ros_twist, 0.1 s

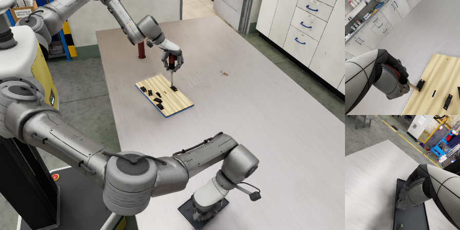R 543 -518 6, 1 -3 -100, -100 -7 -1, 0, tips 19 44 122, 20 56 123, 7 48 70, -11 46 62. L 650 178 126, -3 1 -100, -97 26 3, 18, tips 15 -31 133, 27 -63 135, 8 -67 134, -11 -46 60. Base. Camera 327 -848 794, 22 70 -67, 95 -30 0

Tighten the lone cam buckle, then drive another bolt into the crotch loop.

right_twist: {linear: {x: 0.000, y: 0.000, z: 0.000}, angular: {x: 0.00, y: 0.00, z: 0.00}}
right_gripper: {position: 0.000}
right_thumb: {thumb_x: 0.000, thumb_y: 0.000, thumb_z: 0.000}
right_index: {index_x: 0.000, index_y: 0.000, index_z: 0.000}
right_middle: {middle_x: 0.000, middle_y: 0.000, middle_z: 0.000}
right_ring: {ring_x: 0.000, ring_y: 0.000, ring_z: 0.000}
left_twist: {linear: {x: 0.000, y: 0.000, z: 0.000}, angular: {x: 0.00, y: 0.00, z: 0.00}}
left_gripper: {position: 0.004}
left_thumb: {thumb_x: 0.000, thumb_y: 0.000, thumb_z: 0.000}
left_index: {index_x: 0.000, index_y: 0.000, index_z: 0.000}
left_middle: {middle_x: 0.000, middle_y: 0.000, middle_z: 0.000}
left_ring: {ring_x: 0.000, ring_y: 0.000, ring_z: 0.000}
cmd_vel: {linear: {x: 0.000, y: 0.000}, angular: {z: 0.00}}
